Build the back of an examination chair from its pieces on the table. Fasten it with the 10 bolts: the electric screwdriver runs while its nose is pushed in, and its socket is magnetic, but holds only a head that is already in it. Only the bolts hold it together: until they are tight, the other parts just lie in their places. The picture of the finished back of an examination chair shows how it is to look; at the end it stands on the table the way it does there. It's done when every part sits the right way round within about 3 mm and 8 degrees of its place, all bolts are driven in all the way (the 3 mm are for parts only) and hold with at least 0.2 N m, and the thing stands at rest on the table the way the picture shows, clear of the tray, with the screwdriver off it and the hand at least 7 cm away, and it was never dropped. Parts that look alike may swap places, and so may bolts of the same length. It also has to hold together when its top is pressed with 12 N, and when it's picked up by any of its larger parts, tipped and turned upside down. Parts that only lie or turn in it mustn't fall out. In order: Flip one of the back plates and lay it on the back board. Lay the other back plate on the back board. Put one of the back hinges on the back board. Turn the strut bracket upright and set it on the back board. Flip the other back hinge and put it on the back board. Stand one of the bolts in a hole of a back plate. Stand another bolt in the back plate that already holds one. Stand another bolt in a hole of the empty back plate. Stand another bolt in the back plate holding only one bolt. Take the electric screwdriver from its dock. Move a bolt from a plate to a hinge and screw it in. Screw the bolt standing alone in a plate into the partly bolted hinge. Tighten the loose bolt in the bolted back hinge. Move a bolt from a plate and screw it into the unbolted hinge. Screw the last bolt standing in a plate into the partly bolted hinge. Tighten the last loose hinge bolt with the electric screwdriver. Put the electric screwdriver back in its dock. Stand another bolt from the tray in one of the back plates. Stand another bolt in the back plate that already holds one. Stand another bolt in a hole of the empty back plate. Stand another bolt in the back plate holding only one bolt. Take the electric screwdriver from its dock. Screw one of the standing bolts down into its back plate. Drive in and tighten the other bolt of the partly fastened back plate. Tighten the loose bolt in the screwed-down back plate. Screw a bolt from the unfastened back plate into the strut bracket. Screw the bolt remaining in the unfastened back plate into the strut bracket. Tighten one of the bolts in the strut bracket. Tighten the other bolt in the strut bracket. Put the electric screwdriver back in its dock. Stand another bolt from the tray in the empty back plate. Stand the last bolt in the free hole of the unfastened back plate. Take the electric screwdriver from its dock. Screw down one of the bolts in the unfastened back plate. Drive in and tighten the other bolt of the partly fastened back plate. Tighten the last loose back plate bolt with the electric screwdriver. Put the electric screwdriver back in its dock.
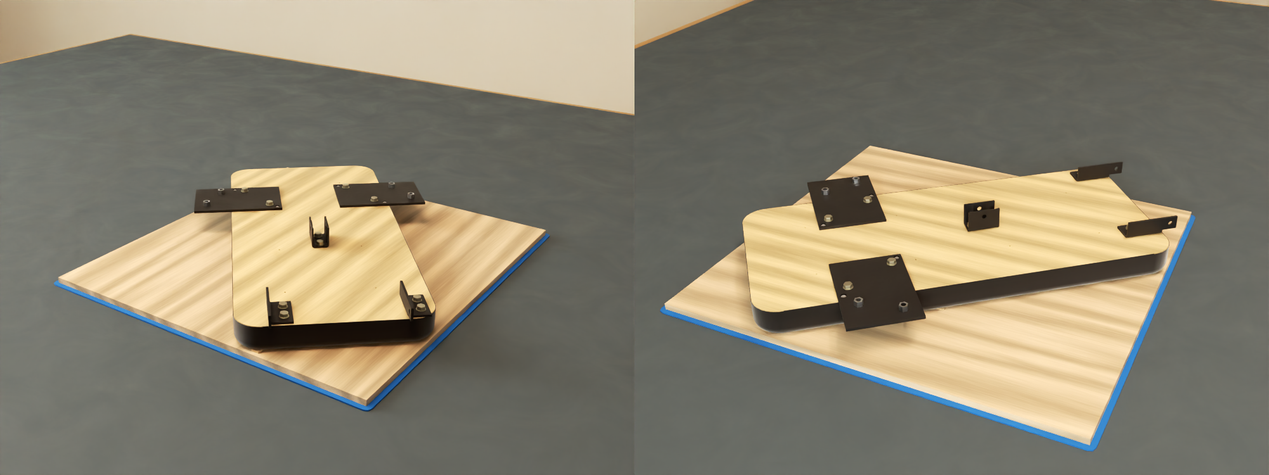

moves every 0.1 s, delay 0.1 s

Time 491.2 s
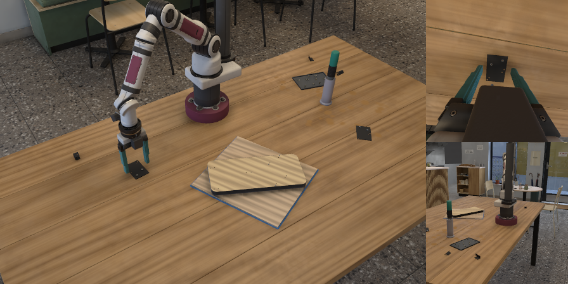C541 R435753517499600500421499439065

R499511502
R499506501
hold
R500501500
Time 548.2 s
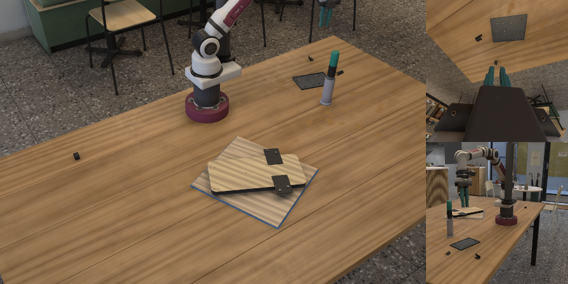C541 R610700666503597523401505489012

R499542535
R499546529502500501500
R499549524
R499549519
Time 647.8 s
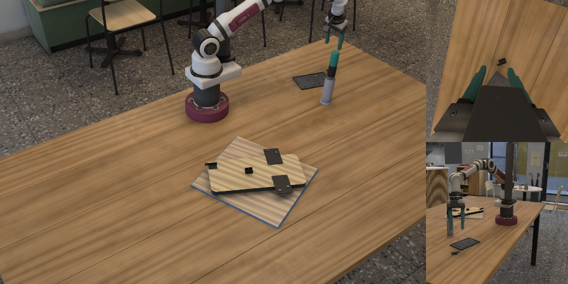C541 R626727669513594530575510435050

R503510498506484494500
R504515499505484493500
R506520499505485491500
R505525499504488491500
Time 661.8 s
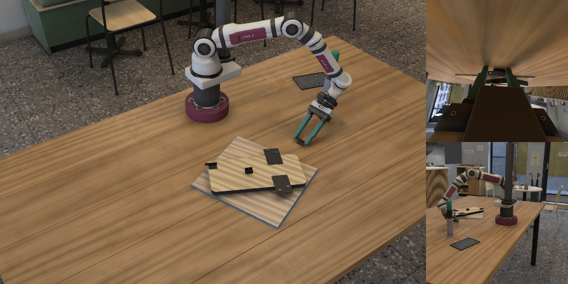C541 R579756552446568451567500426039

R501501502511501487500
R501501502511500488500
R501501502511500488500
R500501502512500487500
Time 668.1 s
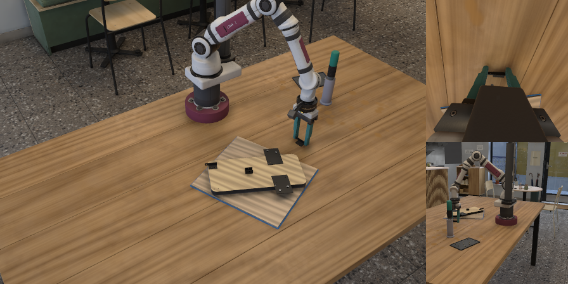C541 R578757552501600498566498425046

R500499500
R500494500
R500488499
R500483499500503501500
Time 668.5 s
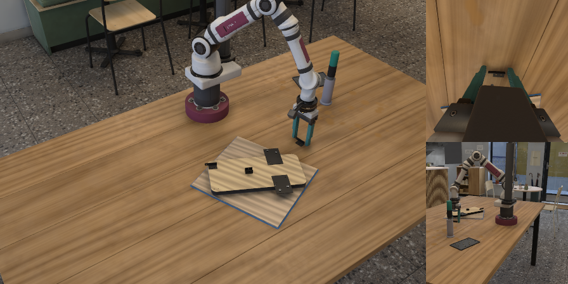C541 R578756552501600498566498425049

R500481499500508501500
R501484499500513500500
R502489499500517500462
R503494499500518501500
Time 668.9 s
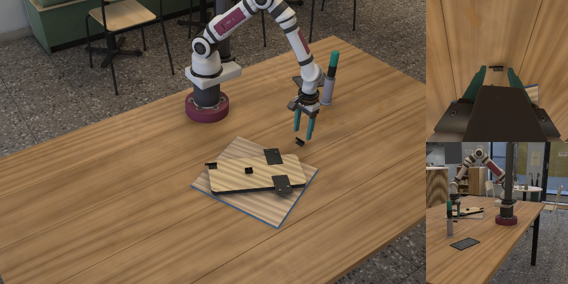C541 R578749552500600498557498418049

R503495499500518501500
R502496498500519500500
R501496498500519500500
R502496498499518500500
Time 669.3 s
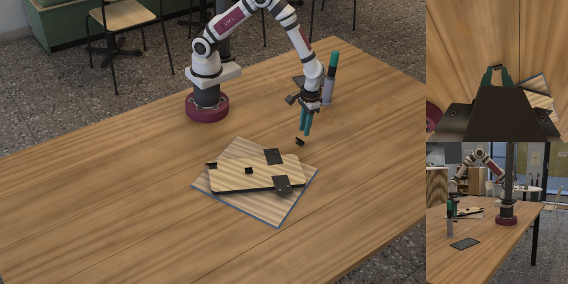C541 R579747552499600498536498407021

R502496498499518500500
R502496498500519500500
R502495498500519500500
R501495498499518501500
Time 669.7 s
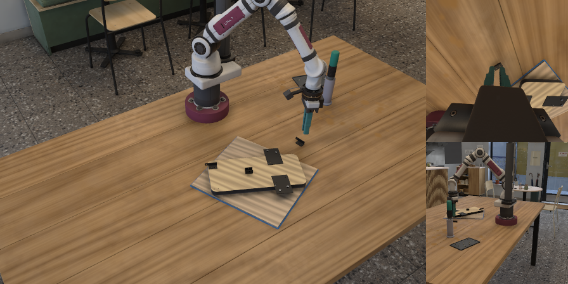C541 R579745551498600498504498400011

R500496499499518501500
R501495498499518500500
R501494498499518500500
R501495499500519500500
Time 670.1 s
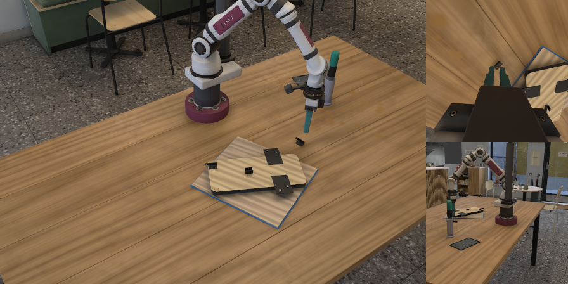C541 R580742551497600497476496403011

R502496499500519500500
R502495498499518500500
R502495498499518500500
R502497498499518500500
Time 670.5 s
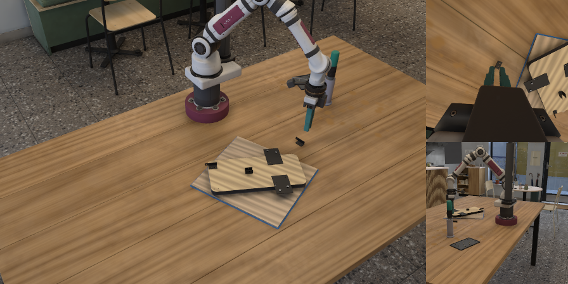C541 R580740550496600497449495414011

R502501498499517500500
R501507498499514500500
R501512499499510500500
R500513500500506500500
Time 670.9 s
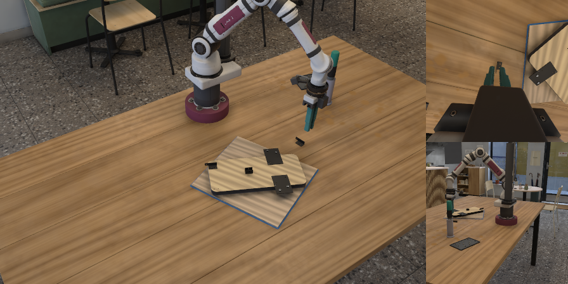C541 R581740550495600496431494428011

R500511500500503499500
R500507500
hold
hold
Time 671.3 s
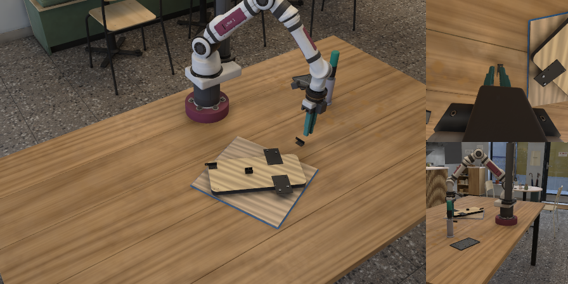C541 R581745550495600496425494434011

hold
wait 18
R499502501
R497504502
R494507503
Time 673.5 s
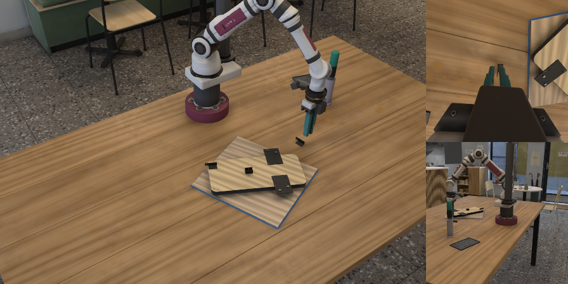C541 R581746550496600496425494434011

R493511504
R492514504500499501500
R492516505
R494516504
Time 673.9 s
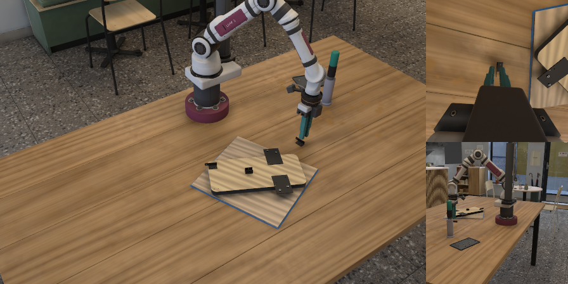C541 R577751552495600496426494433011

R497513502
R498509501
R500506500
hold
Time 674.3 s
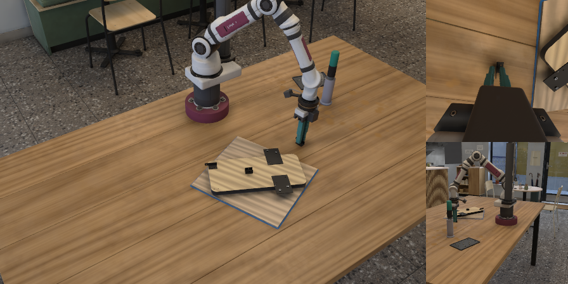C541 R576756553495600496426494433011

hold
R500500500500500500489
hold
hold
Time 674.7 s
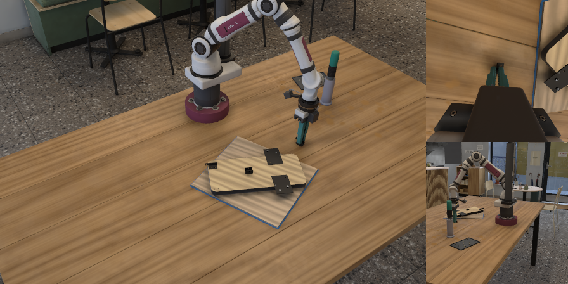C541 R576757553495600496426494433002

hold
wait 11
R500499500
R500495499
R500490497500499500500
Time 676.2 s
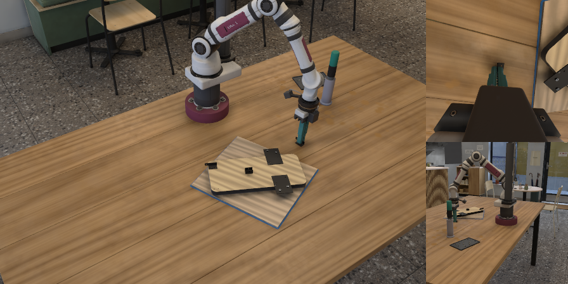C541 R576757553495600496426494433001

R496484491500497500500
R491480483501494500500
R485481472501491500500
R479484462501488500500
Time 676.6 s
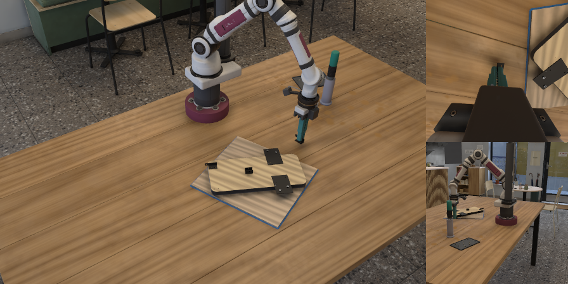C541 R574750549495600497429495429001

R474487459500486500500
R471488459500486500500
R468490459500486500500
R465491459499485500500
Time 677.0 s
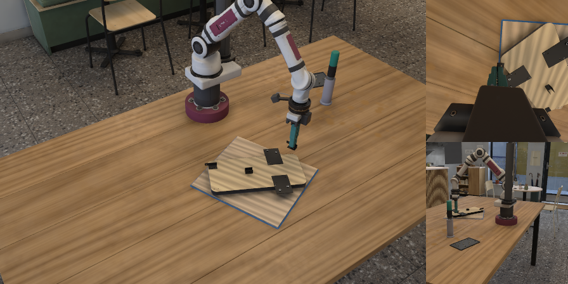C541 R565745534497600498442496418001

R462493462499485501500
R461494465499485501500
R460496466499486501500
R458497466498486501500
